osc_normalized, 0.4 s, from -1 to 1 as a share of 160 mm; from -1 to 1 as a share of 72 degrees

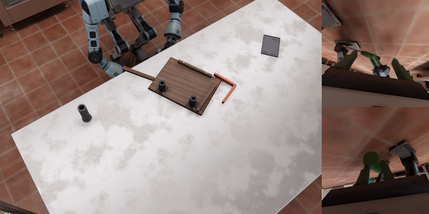R 236 -100 112, -53 47 -70, -67 -74 1, 33. L 295 78 187, -23 -61 -76, 94 -34 0, 100. Base. Camera 1449 -684 1961, -39 28 -88, 58 82 1

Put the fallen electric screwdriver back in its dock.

[0.000, 0.001, 0.019, -0.001, 0.001, 0.001, 1.00, 0.000, 0.000, 0.000, 0.000, 0.000, 0.000, -0.81, 0.000, 0.000, 0.000]
